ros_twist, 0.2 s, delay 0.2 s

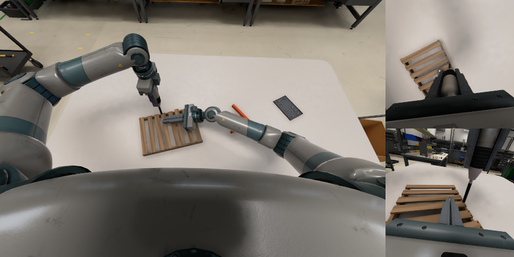R 462 156 46, 3 94 -35, 100 -3 0, 2. L 513 185 158, 1 0 -100, 100 -3 1, 36. Base. Camera 115 2 709, 42 1 -91, 2 -100 0

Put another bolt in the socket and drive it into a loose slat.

right_twist: {linear: {x: -0.004, y: -0.001, z: 0.004}, angular: {x: 0.00, y: 0.00, z: 0.00}}
right_gripper: {position: 0.004}
left_twist: {linear: {x: -0.005, y: -0.006, z: 0.129}, angular: {x: 0.00, y: 0.00, z: 0.00}}
left_gripper: {position: 0.000}
cmd_vel: {linear: {x: 0.000, y: 0.000}, angular: {z: 0.00}}
